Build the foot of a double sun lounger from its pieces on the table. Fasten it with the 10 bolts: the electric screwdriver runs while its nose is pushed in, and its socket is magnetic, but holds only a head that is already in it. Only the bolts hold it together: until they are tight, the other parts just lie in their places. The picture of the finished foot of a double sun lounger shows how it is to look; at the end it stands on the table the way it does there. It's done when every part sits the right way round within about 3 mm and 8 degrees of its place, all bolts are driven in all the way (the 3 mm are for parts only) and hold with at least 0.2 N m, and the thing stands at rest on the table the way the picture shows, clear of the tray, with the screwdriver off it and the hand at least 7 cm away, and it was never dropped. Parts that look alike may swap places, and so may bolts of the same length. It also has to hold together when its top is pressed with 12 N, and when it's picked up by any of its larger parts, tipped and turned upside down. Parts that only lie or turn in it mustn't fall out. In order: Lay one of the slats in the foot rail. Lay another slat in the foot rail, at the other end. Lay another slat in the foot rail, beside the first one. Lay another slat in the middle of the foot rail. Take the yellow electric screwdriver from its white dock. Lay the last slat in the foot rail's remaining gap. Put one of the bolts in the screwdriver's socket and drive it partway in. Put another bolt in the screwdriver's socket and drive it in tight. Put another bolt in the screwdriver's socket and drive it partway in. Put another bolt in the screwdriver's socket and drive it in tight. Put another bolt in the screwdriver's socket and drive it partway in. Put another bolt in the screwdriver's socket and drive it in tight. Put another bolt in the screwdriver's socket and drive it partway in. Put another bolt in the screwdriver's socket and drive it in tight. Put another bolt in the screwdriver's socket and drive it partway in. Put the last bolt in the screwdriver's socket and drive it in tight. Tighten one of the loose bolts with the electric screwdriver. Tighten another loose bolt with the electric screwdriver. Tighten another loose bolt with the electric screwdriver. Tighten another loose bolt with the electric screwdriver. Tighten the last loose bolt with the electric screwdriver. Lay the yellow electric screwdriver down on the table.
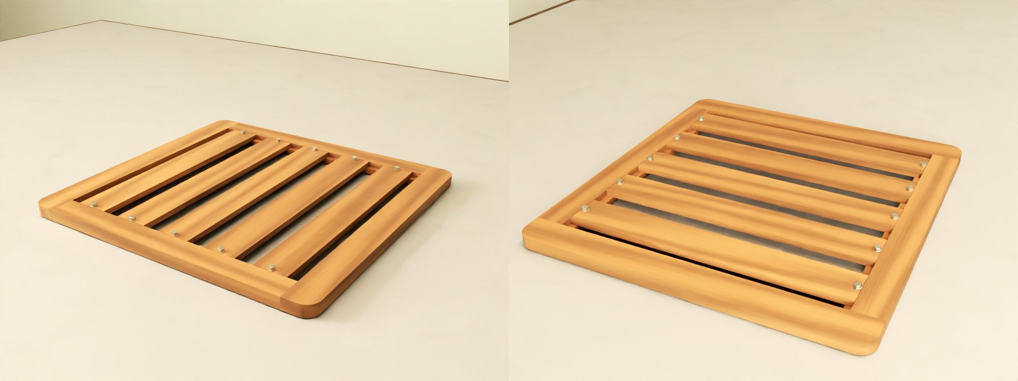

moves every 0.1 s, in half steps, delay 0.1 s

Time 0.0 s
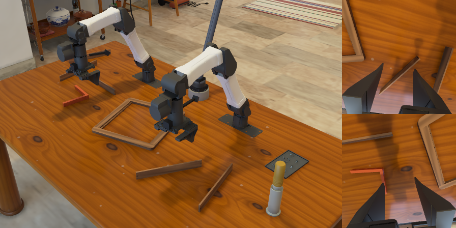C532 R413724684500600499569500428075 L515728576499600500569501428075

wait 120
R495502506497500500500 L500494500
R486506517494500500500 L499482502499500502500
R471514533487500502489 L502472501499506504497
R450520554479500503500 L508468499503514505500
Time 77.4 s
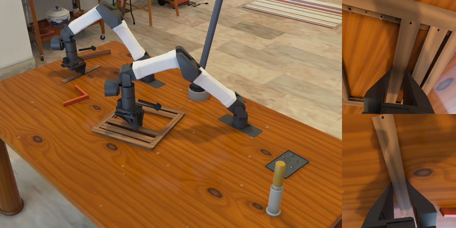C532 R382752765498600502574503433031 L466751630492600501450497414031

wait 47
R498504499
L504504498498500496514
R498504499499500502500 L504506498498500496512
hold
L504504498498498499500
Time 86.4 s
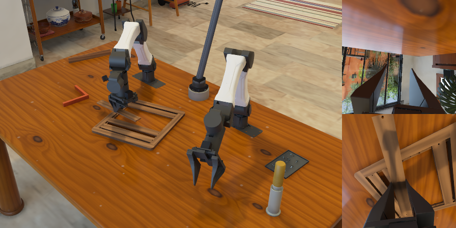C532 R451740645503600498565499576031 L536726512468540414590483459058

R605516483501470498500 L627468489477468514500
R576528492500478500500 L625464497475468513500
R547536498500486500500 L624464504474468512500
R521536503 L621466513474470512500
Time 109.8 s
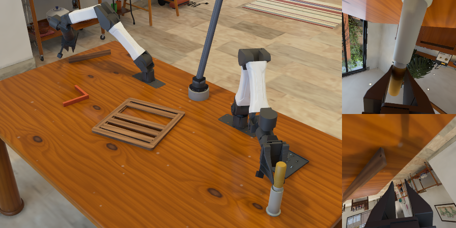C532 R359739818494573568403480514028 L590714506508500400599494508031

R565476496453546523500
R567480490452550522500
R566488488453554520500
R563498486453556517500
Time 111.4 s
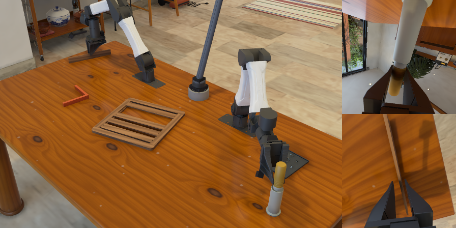C532 R387746813499600504456496590028 L590714506509500400599494508031

R506504481
R507500480
R506498484
R502498489502500501509
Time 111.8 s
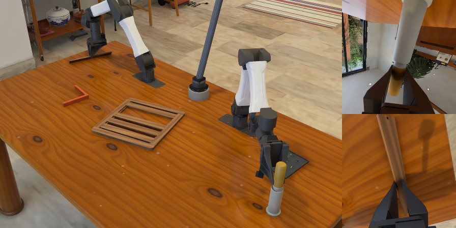C532 R388746810498600503457496590017 L590714506509500400599494509031

R498504496
R496510502500500500533
R496514505
R496518505
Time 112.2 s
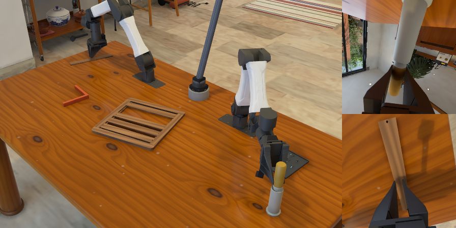C532 R388748809499600503457496590017 L590714506509500400599494509031

R496520502
R497522500
hold
R500508500500500500486
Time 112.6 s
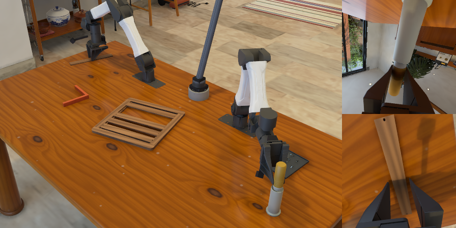C532 R388751810498600503457496590050 L590714506509500400599494509031

hold
hold
hold
R499502502500500500464
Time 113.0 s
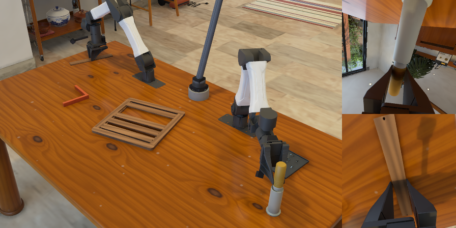C532 R388751810498600503457496590036 L590714506509500400599494509031

hold
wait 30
R500490500
R500478500502502501500
R500458500
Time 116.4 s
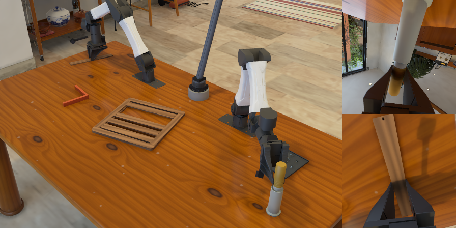C532 R388750810499600503457496590031 L590714506509500400599494509031

R495444496500500500500
R484444478500494500500
R473452455500488500500
R461468426500480500500
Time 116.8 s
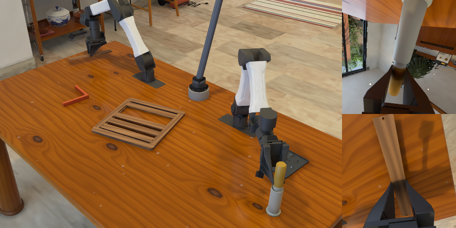C532 R386742807498600503455496589031 L590714506509500400599494509031

R454480404499474502500
R450492393499470502500
R453500390499468502500
R457502388499468502500
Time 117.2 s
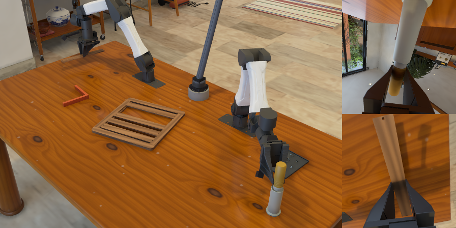C532 R378739790497600502440496580031 L590714506509500400599494509031

R462502385500468503500
R469498383500468503500
R476498378499468502500
R485500378500468500500
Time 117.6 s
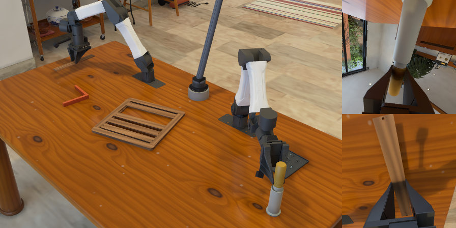C532 R371739768496600502425496566031 L590714506509500400599494509031

R492502379499468502500
R499500377499468502500
R506498378499468502500
R513496376499466502500
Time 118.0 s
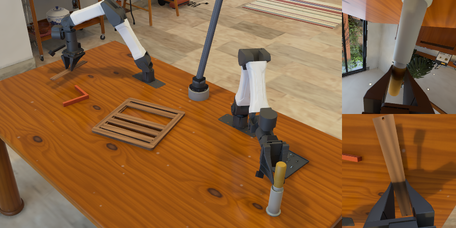C532 R370740749496600500414496551031 L590714506509500400599494509031

R520494377499466502500
R528494376499466502500
R537496376498466499500
R544498379498468499500
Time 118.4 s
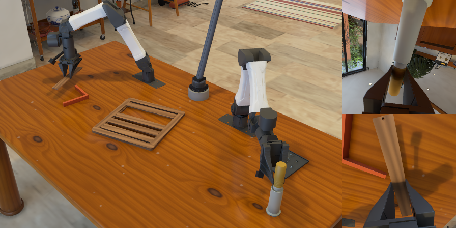C532 R374739722496600499404496528031 L590714506509500400599494509031

R549498383497468500500
R555498389499468502500
R561500391499466502500
R564498394500466500500
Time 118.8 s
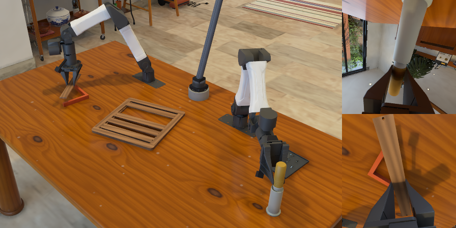C532 R383740701496600497400497507031 L590714506509500400599494509031

R565494395498466499500
R570492402498466499500
R576496410497466500500
R586496413499466502500
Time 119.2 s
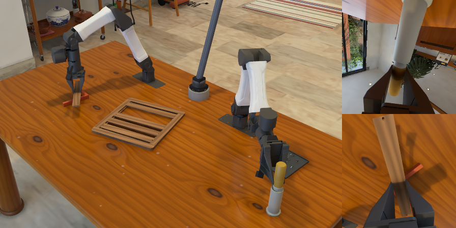C532 R394739684498600496401497487031 L590714506509500400599494509031

R593496414500466500500
R597494420500466500500
R601494429498466499500
R605498440498464499500
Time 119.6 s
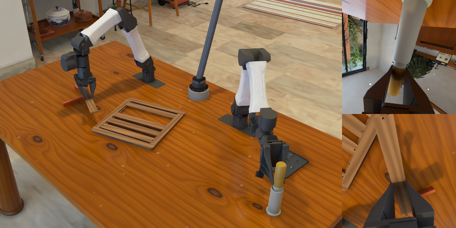C532 R413739666498600495407497463031 L590714506509500400599494509031

R610502450498464499500
R613504455500464500500
R618502459500464500500
R619500463498464499500
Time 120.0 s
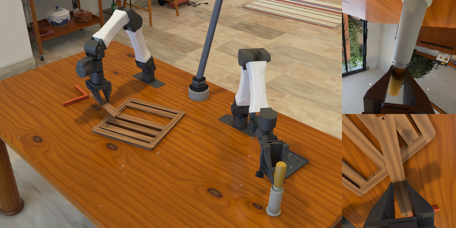C532 R433739656500600495418497442031 L590714506509500400599494509031

R621500470498464499500
R620500478498464499500
R618500486498464499500
R610502495498466499500
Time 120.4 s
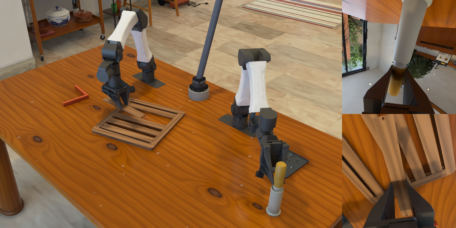C532 R453739652502600495432498427031 L590714506509500400599494509031

R605508501500468500500
R581522504500476500500
R556534503500484500500
R528536501
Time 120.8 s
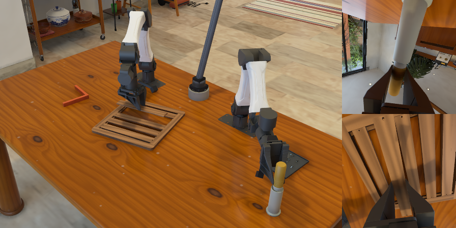C532 R473742652504600496449498414031 L590714506509500400599494509031

R511530499
R503518500
hold
hold
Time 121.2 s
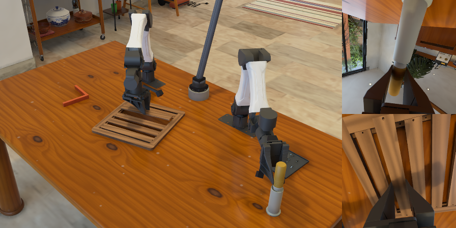C532 R476746652504600496451498413031 L590714506509500400599494509031

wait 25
R498504499
R497508497
R496510499499500502500
R494514500
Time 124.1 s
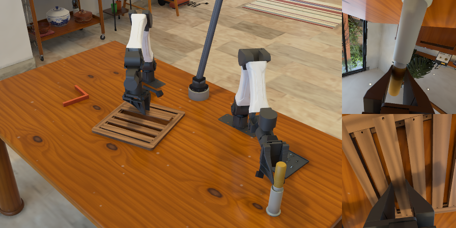C532 R475747652504600496451498413031 L590714506509500400599494509031

R494514500
R492508501
R492506501
R494508500500500503500
